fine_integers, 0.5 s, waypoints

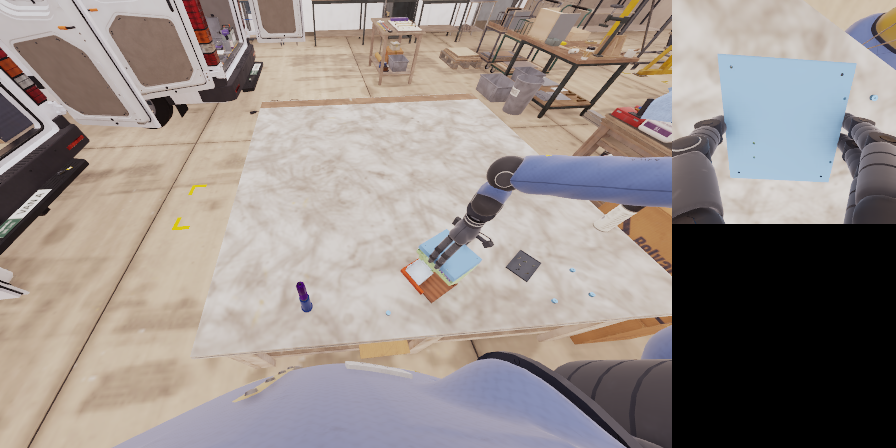R 546 -472 217, -1 0 -100, -46 89 0, 144, tips 0 -85 177, 15 82 178, -15 82 179. Base. Head -4 51. Camera 131 -15 946, 62 -4 -78, -7 -100 -1
54587,-47189,21731,7502,-30450,18,14392,0,-8457,17728,1517,8183,17842,-1517,8187,17852,0,0,0,-657,8957

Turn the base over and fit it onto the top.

54587,-47189,20531,7349,-30551,-79,12923,0,-5037,18233,1517,5236,18326,-1517,5470,18241,2,23,-2,-650,8960
